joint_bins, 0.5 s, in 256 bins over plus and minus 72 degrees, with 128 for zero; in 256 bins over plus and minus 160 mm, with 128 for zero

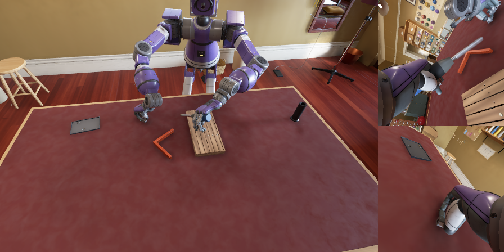R joints 120 25 -116 56 86 -98 152, 583 -296 -7, 0 0 -100, -51 -86 0, 0, tips 18 40 103, 19 56 104, 7 43 70, -10 40 62. L joints 107 27 -69 70 71 -39 -32, 739 50 144, 53 -1 -85, -41 87 -27, 0, tips 19 -68 115, 21 -74 125, 5 -42 121, -13 -61 121. Torso joints 323. Base. Camera 1333 42 789, -68 -6 -73, -11 99 2

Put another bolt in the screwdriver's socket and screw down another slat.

128 128 128 128 128 128 128 0 128 129 128 128 127 128 128 128 124 128 129 125 128 128 128 128 128 128 128 0 128 128 128 128 128 128 128 128 129 128 128 128 128 128 128 128
